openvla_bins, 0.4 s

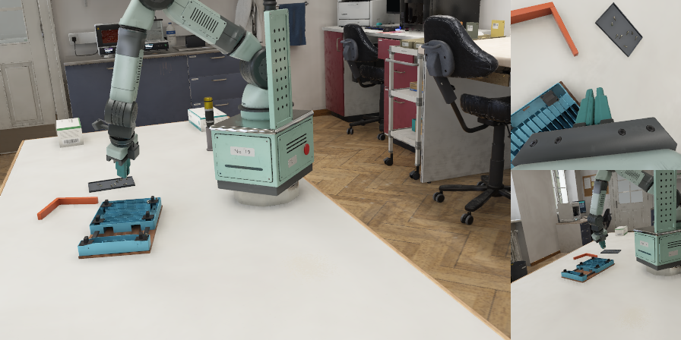R -387 5 1666, -13 71 69, 35 -62 70, 6. Camera 1347, -6 -95 -30

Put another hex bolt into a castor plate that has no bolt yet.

155 149 72 95 116 85 0
